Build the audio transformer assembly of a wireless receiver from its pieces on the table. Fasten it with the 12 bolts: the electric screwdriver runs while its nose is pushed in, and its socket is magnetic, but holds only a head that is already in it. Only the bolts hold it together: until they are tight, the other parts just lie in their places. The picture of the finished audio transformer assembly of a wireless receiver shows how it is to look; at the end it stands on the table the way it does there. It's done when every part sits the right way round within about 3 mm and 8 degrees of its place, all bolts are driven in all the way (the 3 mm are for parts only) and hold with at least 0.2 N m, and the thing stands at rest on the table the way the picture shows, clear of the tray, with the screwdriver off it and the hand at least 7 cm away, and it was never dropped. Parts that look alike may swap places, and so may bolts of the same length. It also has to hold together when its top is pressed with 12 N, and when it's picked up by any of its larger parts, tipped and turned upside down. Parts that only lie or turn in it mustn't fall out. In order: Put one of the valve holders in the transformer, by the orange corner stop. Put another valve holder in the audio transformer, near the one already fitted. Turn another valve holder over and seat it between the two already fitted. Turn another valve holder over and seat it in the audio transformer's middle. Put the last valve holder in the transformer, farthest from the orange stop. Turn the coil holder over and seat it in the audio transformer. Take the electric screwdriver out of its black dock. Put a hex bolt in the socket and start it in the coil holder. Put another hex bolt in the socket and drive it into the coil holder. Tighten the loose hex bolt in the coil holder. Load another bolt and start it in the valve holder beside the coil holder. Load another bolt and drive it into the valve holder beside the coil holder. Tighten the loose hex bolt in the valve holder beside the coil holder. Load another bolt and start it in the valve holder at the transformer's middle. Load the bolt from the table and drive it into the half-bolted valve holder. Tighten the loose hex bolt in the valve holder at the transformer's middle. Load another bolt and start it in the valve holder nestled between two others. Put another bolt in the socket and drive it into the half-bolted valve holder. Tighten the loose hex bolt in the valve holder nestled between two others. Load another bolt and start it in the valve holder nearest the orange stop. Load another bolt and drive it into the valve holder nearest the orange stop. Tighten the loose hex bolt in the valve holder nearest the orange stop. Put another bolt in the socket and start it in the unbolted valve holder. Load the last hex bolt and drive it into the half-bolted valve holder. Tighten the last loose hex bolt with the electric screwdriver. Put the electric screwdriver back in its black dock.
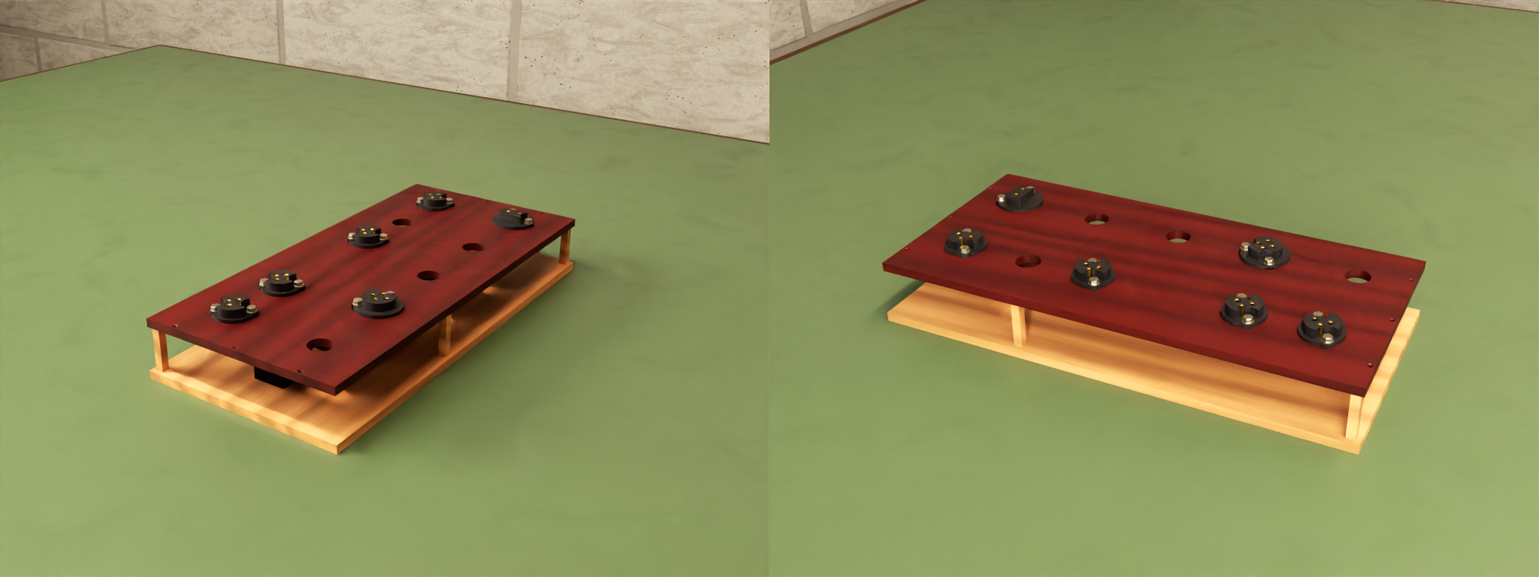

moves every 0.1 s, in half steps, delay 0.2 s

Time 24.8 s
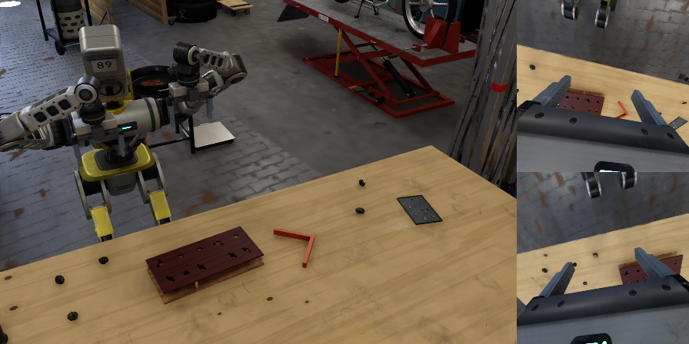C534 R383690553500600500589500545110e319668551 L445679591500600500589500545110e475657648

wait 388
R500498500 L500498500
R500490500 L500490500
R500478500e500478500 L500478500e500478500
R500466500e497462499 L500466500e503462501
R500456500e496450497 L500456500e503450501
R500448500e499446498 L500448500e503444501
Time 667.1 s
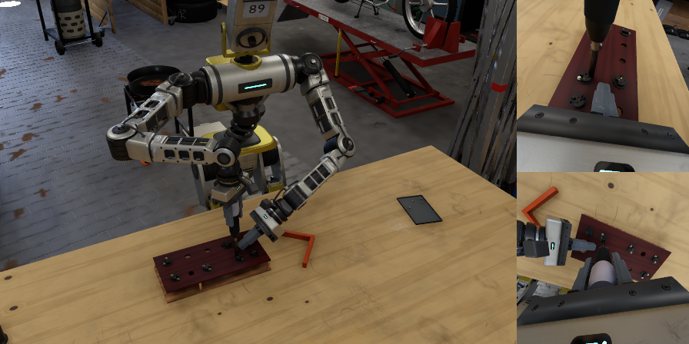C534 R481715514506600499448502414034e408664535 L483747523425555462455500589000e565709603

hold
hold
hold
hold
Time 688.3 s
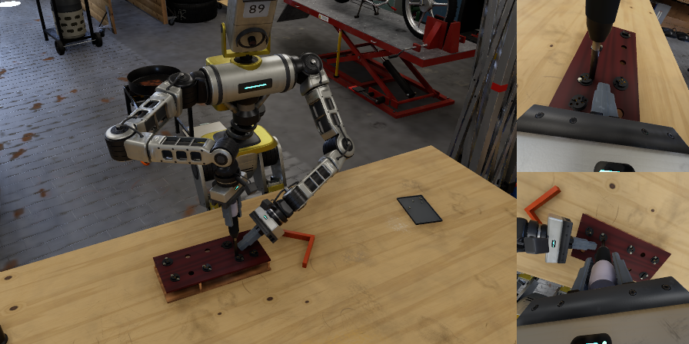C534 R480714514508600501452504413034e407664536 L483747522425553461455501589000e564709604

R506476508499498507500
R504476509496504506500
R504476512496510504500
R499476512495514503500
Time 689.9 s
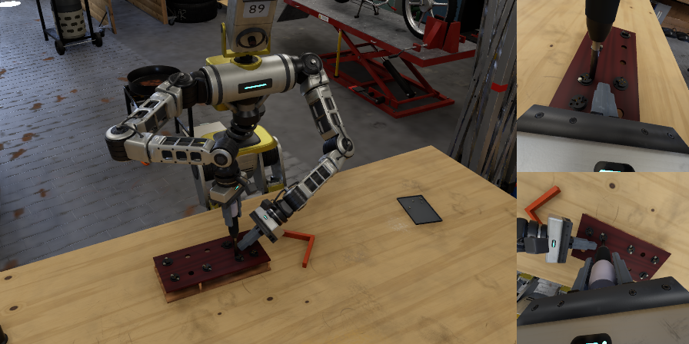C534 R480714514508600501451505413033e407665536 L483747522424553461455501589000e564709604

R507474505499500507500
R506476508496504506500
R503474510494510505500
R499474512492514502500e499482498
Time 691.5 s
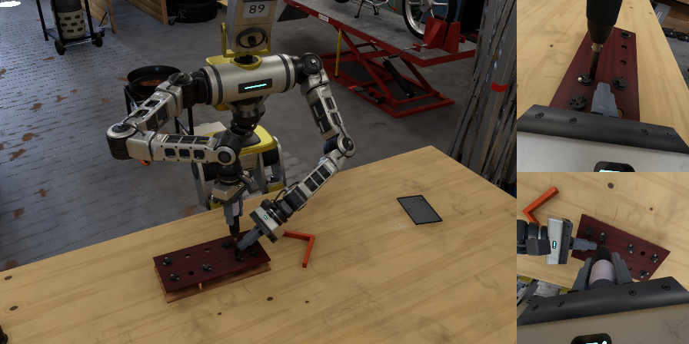C534 R481714515506600499448502414034e408663535 L483747522424553461454501589000e565709603

hold
hold
hold
hold
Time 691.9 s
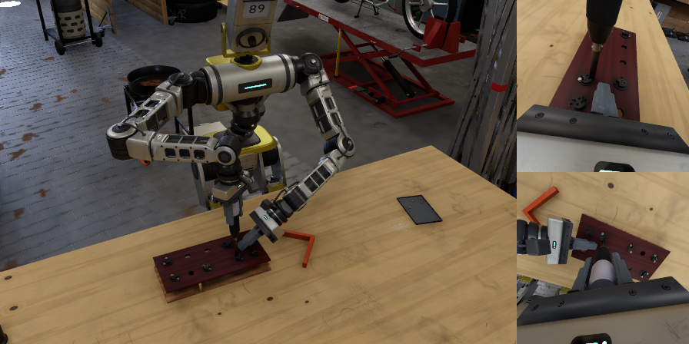C534 R481714515506600499448502414034e408663535 L483747522424553461454501589000e565709603

hold
hold
hold
hold
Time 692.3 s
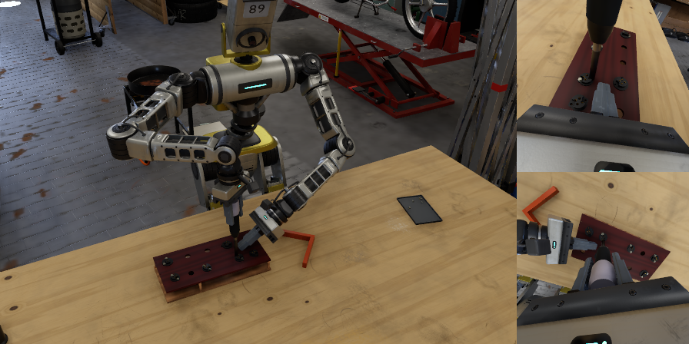C534 R481714515506600499448502414034e408663535 L483747522424553461454501589000e565709603

hold
hold
hold
hold
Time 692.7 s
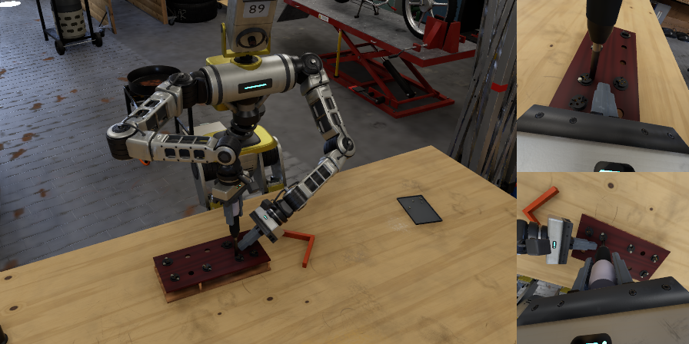C534 R481714515506600499448502414034e408663535 L483747522424553461455501589000e565709603

hold
hold
hold
hold
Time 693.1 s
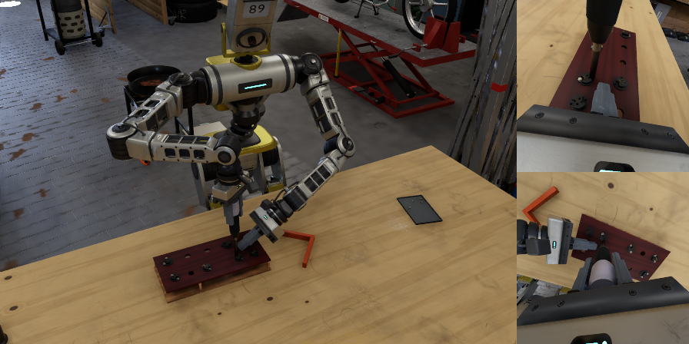C534 R481714515506600499448502414034e408663535 L483747522424553461455501589000e565709603

hold
hold
hold
hold
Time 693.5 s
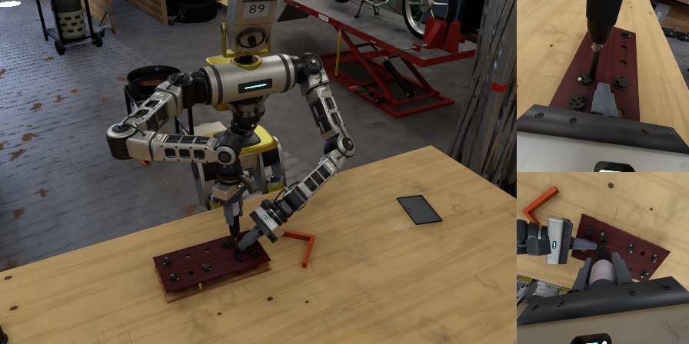C534 R481714515506600499448502414034e408663535 L483747522424553461455501589000e565709603

hold
hold
hold
hold
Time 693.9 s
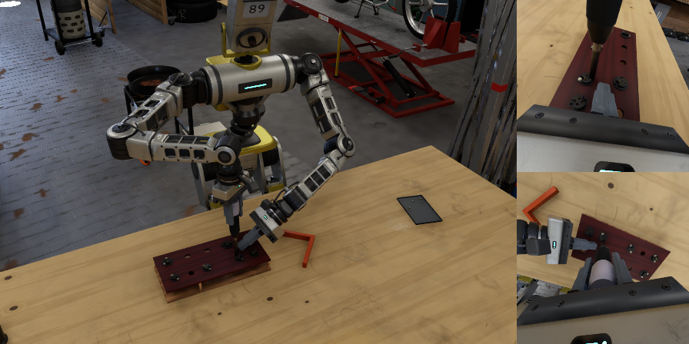C534 R481714515506600499448502414034e408663535 L483747522424553461455501589000e565709603

hold
hold
hold
hold
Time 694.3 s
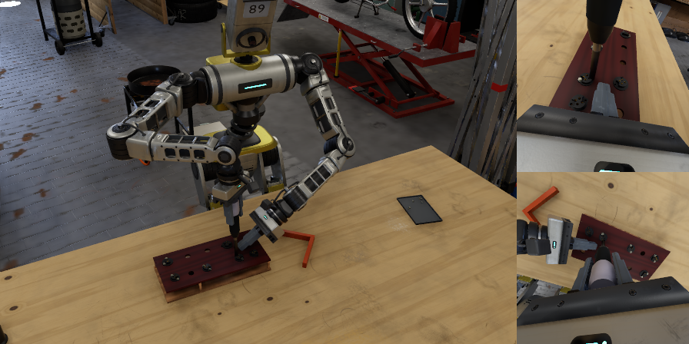C534 R481714515506600499448502414034e408663535 L483747522424553461455501589000e565709603

hold
hold
hold
hold
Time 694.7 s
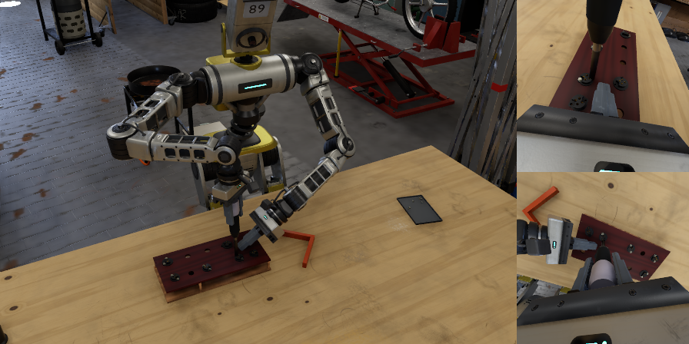C534 R481714515506600499448502414034e408663535 L483747522424553461455501589000e565709603

hold
hold
hold
hold
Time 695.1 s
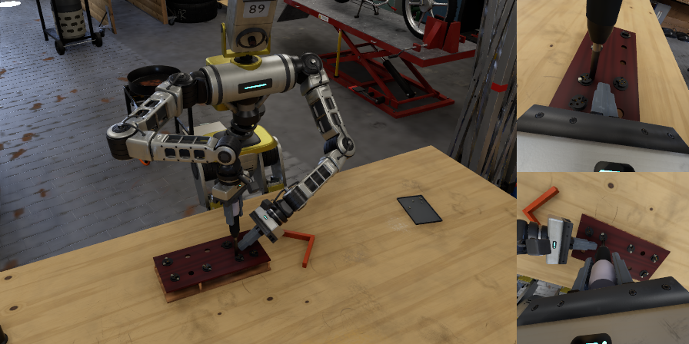C534 R481714515506600499448502414034e408663535 L483747522424553461455501589000e565709603

hold
hold
hold
hold
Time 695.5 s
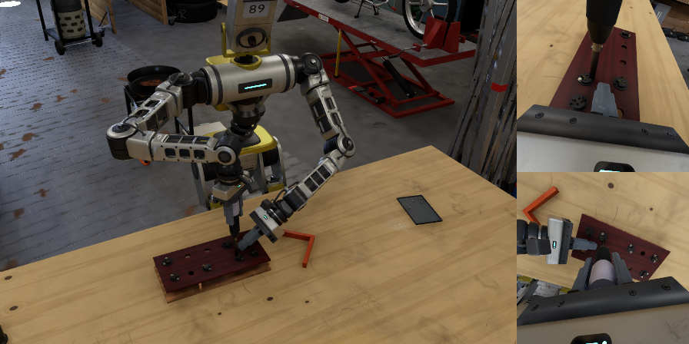C534 R481714515506600499448502414034e408663535 L483747522424553461455501589000e565709603

hold
hold
hold
hold
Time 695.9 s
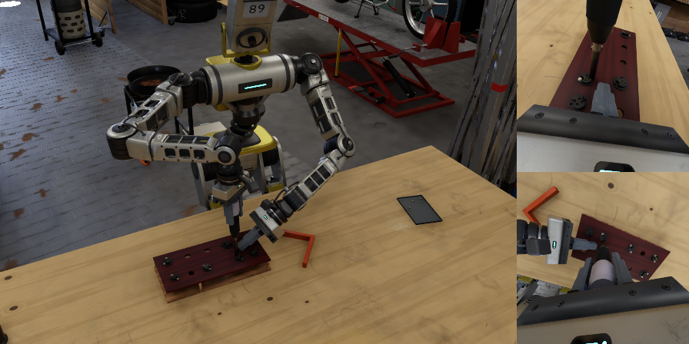C534 R481714515506600499448502414034e408663535 L483747522424553461455501589000e565709603

hold
hold
hold
hold
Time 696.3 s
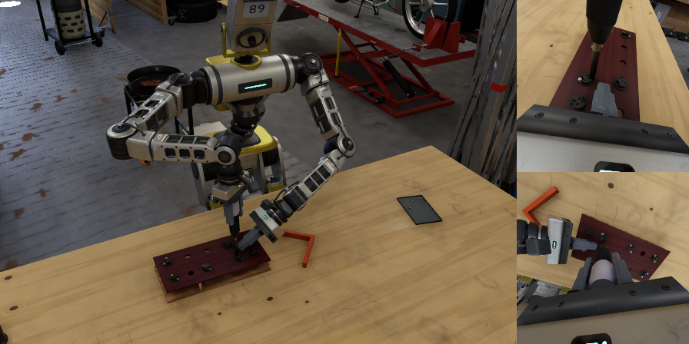C534 R481714515506600499448502414034e408663535 L483747522424553461455501589000e565709603

hold
hold
hold
hold
